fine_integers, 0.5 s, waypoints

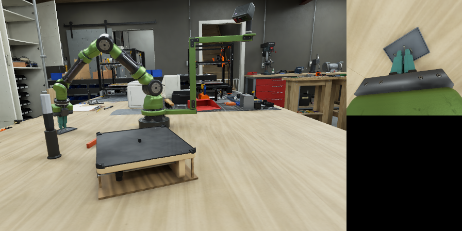R 51 -484 34, -21 -22 -95, -73 68 0, 9. Camera 1141 149 301, -98 -4 -20, -3 100 -3
5136,-48409,3408,11450,-26134,1744,856

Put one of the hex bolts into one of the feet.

2963,-50382,1807,11116,-26211,1785,928
